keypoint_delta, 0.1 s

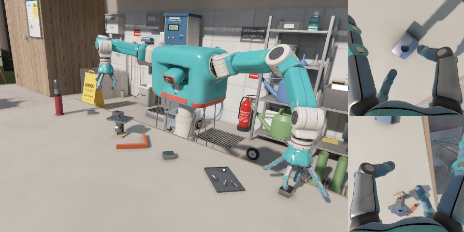R -359 290 1345, 1 100 0, 98 -1 -21, 54, tips 0 -33 123, 96 0 109, 0 34 123, -96 0 108. L 396 419 671, 0 100 0, 76 0 65, 54, tips 0 34 123, 92 0 112, 0 -34 123, -96 0 108. Base. Camera 470, 2 31 95, 100 -6 0

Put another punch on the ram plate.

R500500500504500499496500501i500500500m500500500r501500501 L501500499491499502508500498t500500500i504500496m500500500r500500500 B500500500
